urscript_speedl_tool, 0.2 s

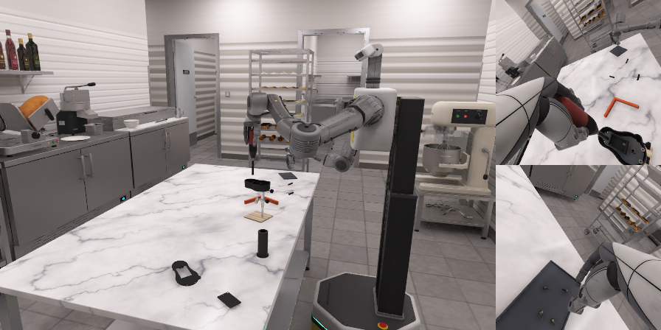R 298 618 2346, 0 100 0, -24 0 97, 3, tips 17 37 122, 19 65 124, 7 47 80, -11 44 72. L 27 295 1589, -1 100 4, 23 4 -97, 29, tips 16 -32 133, 25 -76 135, 7 -77 135, -11 -72 131. Base. Camera 1424, 0 24 97, 100 0 0

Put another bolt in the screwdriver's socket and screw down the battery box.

speedl(in_tool([0.000, 0.000, 0.000, 0.00, 0.00, 0.00]), a=5) # right
rq_move(247) # right
set_thumb([0.000, 0.000, 0.000]) # right
set_index([0.000, 0.000, 0.000]) # right
set_middle([0.000, 0.000, 0.000]) # right
set_ring([0.000, 0.000, 0.000]) # right
speedl(in_tool([-0.001, 0.001, 0.020, 0.00, 0.00, 0.00]), a=5) # left
rq_move(221) # left
set_thumb([0.000, 0.000, 0.000]) # left
set_index([0.000, 0.000, 0.000]) # left
set_middle([0.000, 0.000, 0.000]) # left
set_ring([0.000, 0.000, 0.000]) # left
set_base([0.000, 0.000, 0.00])
